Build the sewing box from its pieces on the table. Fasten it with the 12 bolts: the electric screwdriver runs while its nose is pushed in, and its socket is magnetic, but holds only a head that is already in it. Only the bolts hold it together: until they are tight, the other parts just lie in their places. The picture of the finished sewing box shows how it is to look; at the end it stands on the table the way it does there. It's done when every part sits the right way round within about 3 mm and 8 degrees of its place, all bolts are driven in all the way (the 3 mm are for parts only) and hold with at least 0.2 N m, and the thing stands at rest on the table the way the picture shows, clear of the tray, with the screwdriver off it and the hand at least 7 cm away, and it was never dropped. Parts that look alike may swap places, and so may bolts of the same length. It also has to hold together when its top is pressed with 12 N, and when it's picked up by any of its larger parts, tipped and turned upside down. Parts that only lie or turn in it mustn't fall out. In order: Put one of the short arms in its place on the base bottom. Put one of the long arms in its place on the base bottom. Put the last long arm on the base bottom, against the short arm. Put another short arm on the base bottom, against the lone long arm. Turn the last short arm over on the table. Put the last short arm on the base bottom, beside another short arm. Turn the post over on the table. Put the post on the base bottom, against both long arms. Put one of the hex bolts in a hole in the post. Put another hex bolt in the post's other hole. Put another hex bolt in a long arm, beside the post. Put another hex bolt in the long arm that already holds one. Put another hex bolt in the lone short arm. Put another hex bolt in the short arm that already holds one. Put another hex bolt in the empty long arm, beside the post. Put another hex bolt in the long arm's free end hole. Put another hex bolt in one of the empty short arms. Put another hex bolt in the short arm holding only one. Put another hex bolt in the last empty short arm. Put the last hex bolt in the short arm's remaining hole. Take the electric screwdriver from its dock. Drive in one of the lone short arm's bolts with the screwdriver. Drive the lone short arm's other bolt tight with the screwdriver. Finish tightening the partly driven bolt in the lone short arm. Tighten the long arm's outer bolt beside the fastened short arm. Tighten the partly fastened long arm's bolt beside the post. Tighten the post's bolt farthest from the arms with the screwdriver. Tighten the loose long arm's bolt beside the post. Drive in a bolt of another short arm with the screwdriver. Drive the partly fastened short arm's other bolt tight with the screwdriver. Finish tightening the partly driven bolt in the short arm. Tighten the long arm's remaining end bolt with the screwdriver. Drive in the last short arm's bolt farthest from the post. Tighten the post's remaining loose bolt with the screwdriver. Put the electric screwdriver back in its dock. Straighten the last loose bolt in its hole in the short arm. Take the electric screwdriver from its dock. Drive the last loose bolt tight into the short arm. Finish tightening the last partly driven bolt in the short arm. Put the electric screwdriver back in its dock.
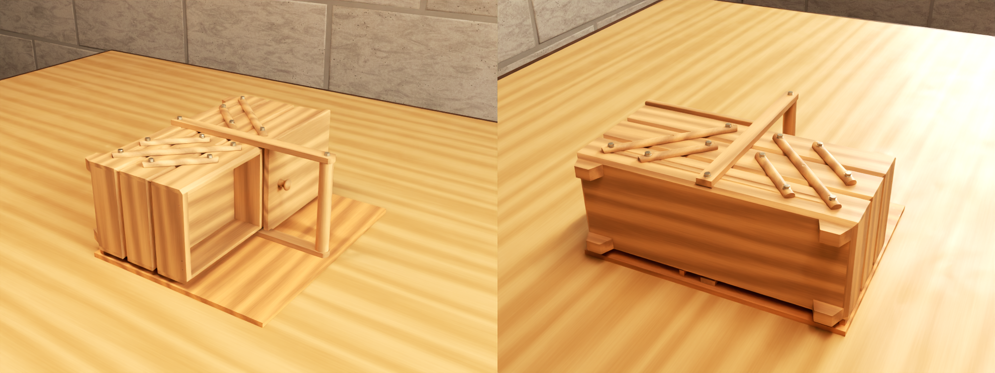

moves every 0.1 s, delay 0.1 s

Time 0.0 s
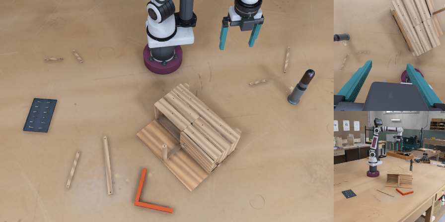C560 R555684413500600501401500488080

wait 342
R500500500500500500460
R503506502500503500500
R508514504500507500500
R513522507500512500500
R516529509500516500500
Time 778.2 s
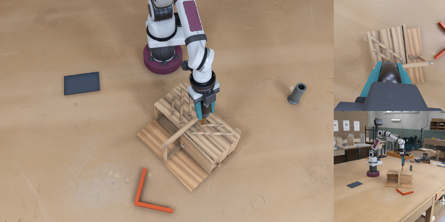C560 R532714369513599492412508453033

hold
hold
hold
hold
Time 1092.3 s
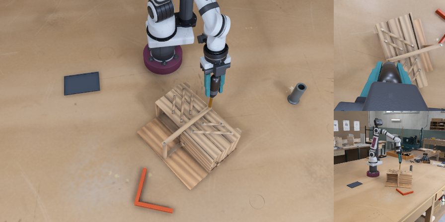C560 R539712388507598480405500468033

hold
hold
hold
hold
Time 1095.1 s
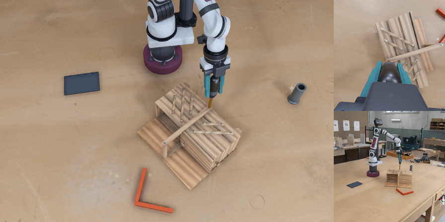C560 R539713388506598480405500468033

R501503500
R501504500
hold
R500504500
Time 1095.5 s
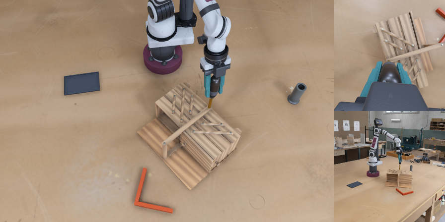C560 R539713388506598480405499468033

hold
R500504500
hold
R500504500
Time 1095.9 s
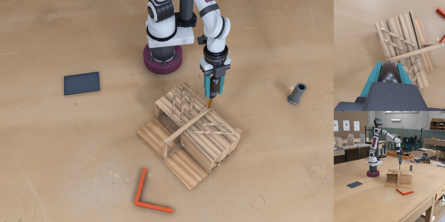C560 R539714388506598480405499468033

R500504500
R500505500
hold
hold
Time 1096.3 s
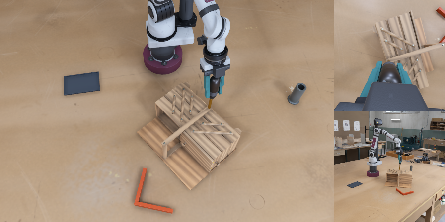C560 R539714388506598480405500468033

hold
hold
hold
hold
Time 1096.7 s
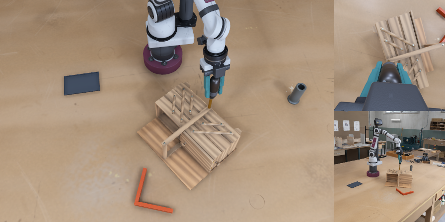C560 R539714388506598480405500468033

R500505500
hold
hold
hold
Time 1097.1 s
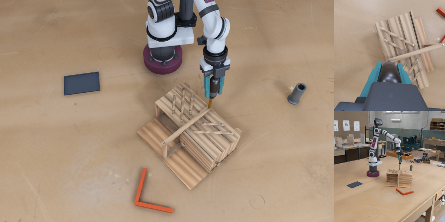C560 R539714388507598480406500467033

hold
hold
hold
hold
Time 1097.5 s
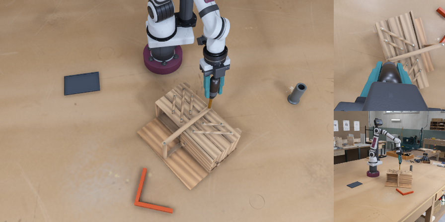C560 R539714388506598480405500468033

hold
R501505500
hold
hold
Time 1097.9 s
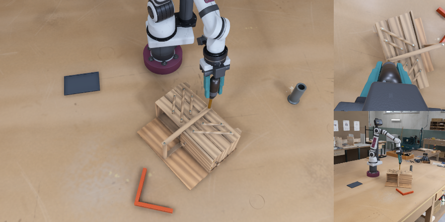C560 R539714388506598480405499468033

hold
hold
hold
hold
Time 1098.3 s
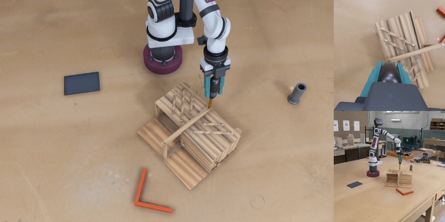C560 R539714388506598480405499468033

hold
hold
hold
hold
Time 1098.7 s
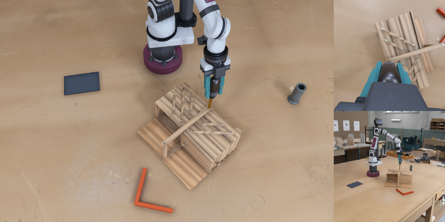C560 R539714388506598480405499468033

hold
hold
hold
hold
hold
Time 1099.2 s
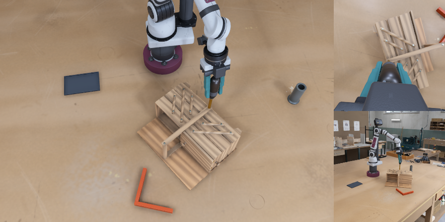C560 R539714388506598480405499468033

hold
hold
hold
hold
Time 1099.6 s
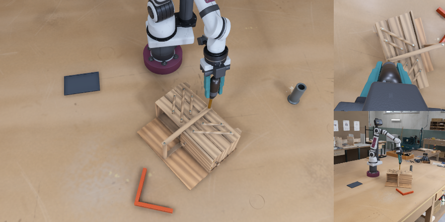C560 R539714388506598480405499468033

hold
hold
hold
hold
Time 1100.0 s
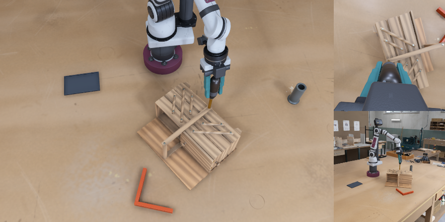C560 R539714388506598480405499468033

hold
hold
hold
hold
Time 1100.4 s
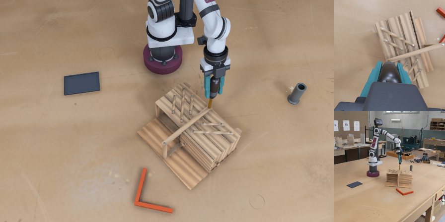C560 R539714388506598480405499468033

hold
hold
hold
hold
hold
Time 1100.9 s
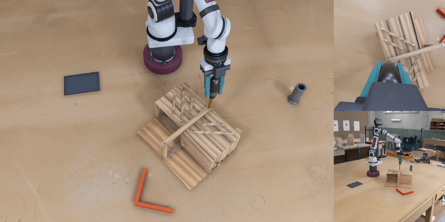C560 R539714388506598480405499468033

hold
hold
hold
hold
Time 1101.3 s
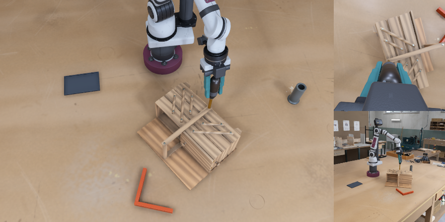C560 R539714388506598480405499468033

hold
hold
hold
hold
hold
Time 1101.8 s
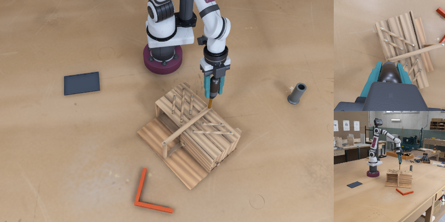C560 R539714388506598480405499468033

hold
hold
hold
hold
hold
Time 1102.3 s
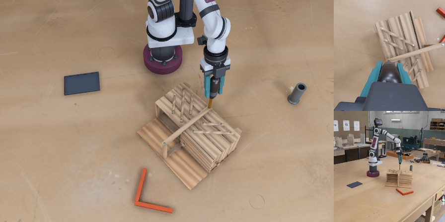C560 R539714388506598480405499468033

hold
hold
hold
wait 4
R500505500
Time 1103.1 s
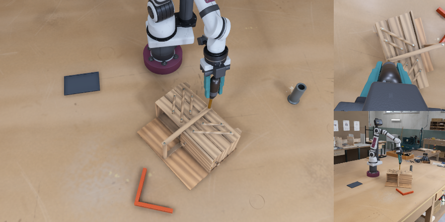C560 R539714388506598480405499468033

hold
hold
hold
hold
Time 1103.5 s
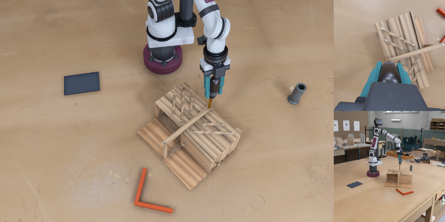C560 R539714388506598480405500468033

hold
hold
hold
hold
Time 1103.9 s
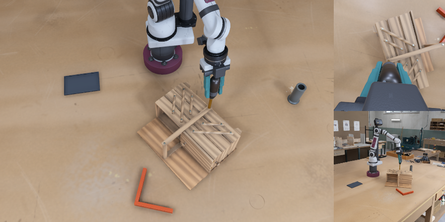C560 R539714388506598480405499468033

hold
hold
hold
hold
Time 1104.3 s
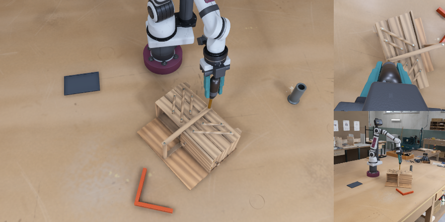C560 R539714388506598480405499468033

hold
hold
hold
hold
hold
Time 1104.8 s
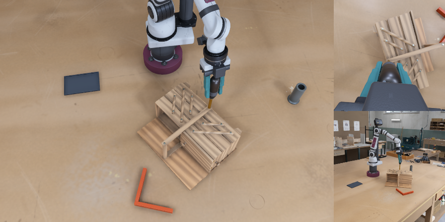C560 R539714388506598480405500468033

hold
hold
hold
hold
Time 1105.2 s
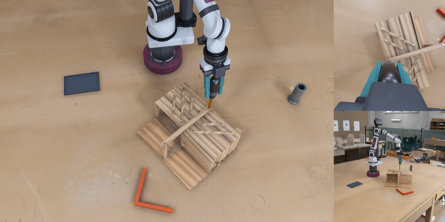C560 R539714388506598480405500468033

hold
hold
hold
hold
hold
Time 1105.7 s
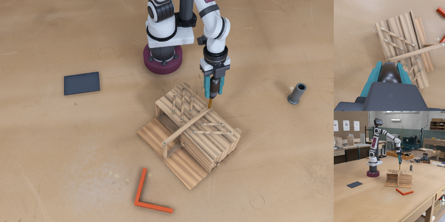C560 R539714388506598480405500468033

hold
hold
hold
hold
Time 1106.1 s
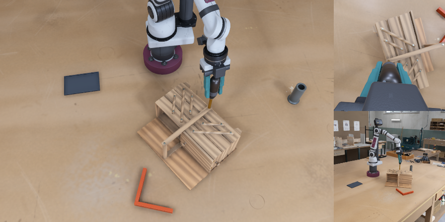C560 R539714388506598480405500468033

hold
hold
hold
hold
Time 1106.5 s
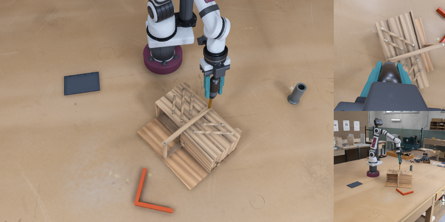C560 R539714388506598480405500468033

hold
hold
hold
hold
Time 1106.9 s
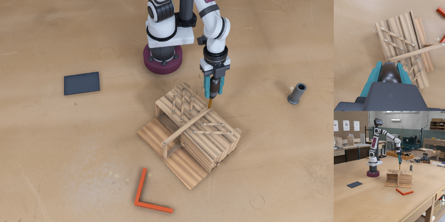C560 R539714388506598480405500468033

hold
hold
hold
hold
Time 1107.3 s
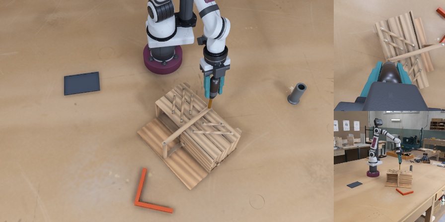C560 R539714388506598480405500468033

hold
hold
hold
hold
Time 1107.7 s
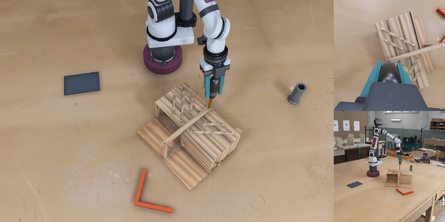C560 R539714388506598480405500468033

hold
hold
hold
hold
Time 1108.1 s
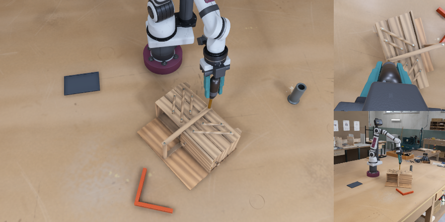C560 R539714388506598480405500468033

hold
hold
hold
hold
hold
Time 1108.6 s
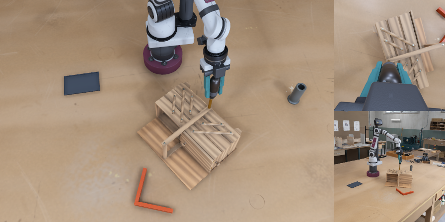C560 R539714388506598480405500468033

hold
hold
hold
hold
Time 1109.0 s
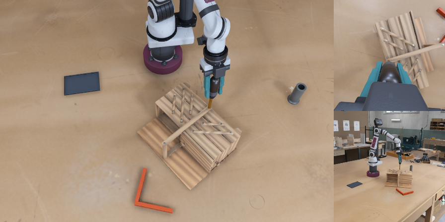C560 R539714388506598480405500468033

hold
hold
hold
hold
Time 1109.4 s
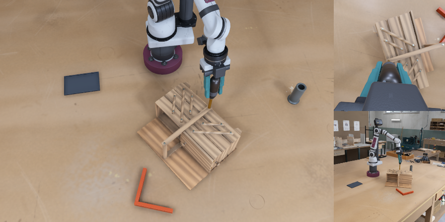C560 R539714388506598480405500468033

hold
hold
hold
hold
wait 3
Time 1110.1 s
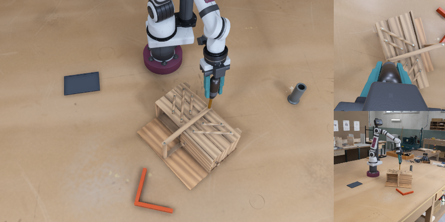C560 R539714388506598480405500468033

hold
hold
hold
hold
hold
